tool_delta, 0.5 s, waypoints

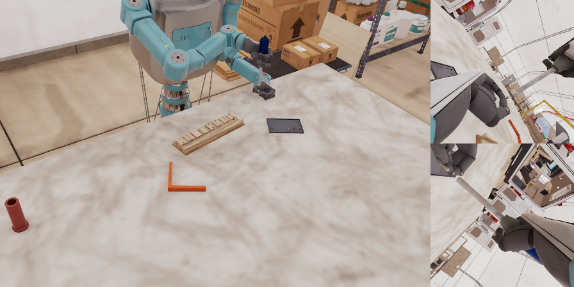R 243 761 1410, 22 4 -97, 98 1 22, 0, tips 37 63 103, 19 34 73, 6 33 72. L 232 933 1462, -65 -24 -72, -75 2 67, 0, tips 18 -40 106, 19 -52 108, 6 -43 70. Base. Camera 1060, 4 64 77, 100 -6 0

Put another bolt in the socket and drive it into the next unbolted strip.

R510501502500501500500t498502499i503513483m500511485 L500500500501500500500t500499500i500501499m500500500
